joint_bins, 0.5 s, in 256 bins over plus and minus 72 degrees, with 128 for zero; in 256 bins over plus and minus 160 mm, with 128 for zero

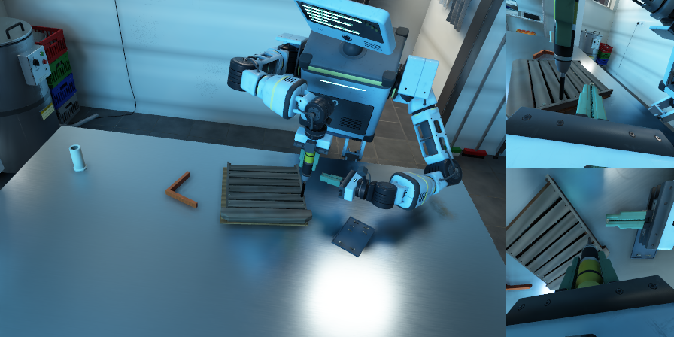R joints 129 15 -94 91 99 -88 76, 500 -21 185, 0 0 -100, 0 100 0, 32. L joints 65 36 -48 98 125 -61 103, 451 38 115, -20 -97 -15, -98 20 0, 2. Torso joints 373. Base. Camera 1493 109 937, -74 -24 -63, -36 93 7

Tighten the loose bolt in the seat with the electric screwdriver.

127 128 127 128 127 129 128 34 128 128 128 128 128 128 128 6 128 128 128 128
